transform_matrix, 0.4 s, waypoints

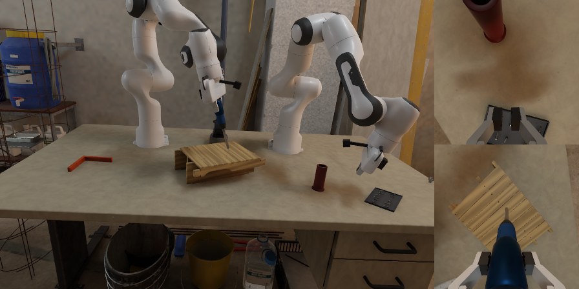R 417 -19 291, 5 28 -96, 97 -26 -2, 37. L 524 516 102, -15 -32 -94, -90 44 0, 10. Camera 1473 -36 515, -94 2 -33, 0 100 5
right matrix: 0.252 0.966 0.054 0.417 0.924 -0.257 0.283 -0.019 0.287 -0.021 -0.958 0.291; gripper: 0.037
left matrix: -0.416 -0.896 -0.153 0.524 -0.837 0.444 -0.320 0.516 0.355 -0.005 -0.935 0.102; gripper: 0.010

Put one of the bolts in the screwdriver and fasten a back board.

right matrix: 0.253 0.966 0.049 0.413 0.926 -0.257 0.277 -0.026 0.281 -0.025 -0.959 0.283; gripper: 0.027
left matrix: -0.534 -0.844 -0.049 0.523 -0.840 0.536 -0.087 0.603 0.099 -0.005 -0.995 0.066
